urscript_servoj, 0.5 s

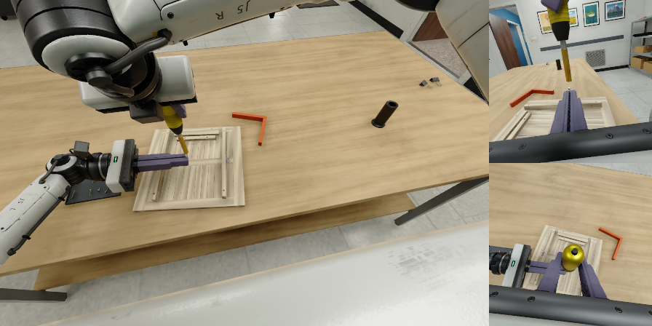R joints 111 2 -96 100 -105 87 -79, 479 63 266, 58 -2 -81, -3 -100 0, 32. L joints 33 39 -43 75 -46 68 -96, 479 77 108, 1 -99 -14, -100 0 0, 2. Torso joints 340. Base. Head -12 55. Camera 141 -15 538, 56 -12 -82, -21 -98 0
servoj([1.9432, 0.0291, -1.6779, 1.7504, -1.8342, 1.5269, -1.3778]) # right
rq_move(190) # right
servoj([0.5675, 0.6768, -0.7575, 1.3137, -0.8048, 1.1803, -1.6705]) # left
rq_move(252) # left
set_torso([0.340])
set_base([0.000, 0.000, 0.0000])
set_head([-0.2095, 0.9588])

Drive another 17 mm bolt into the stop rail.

servoj([1.9327, 0.0204, -1.6870, 1.7451, -1.8454, 1.5204, -1.3723]) # right
rq_move(255) # right
rq_move(255) # left
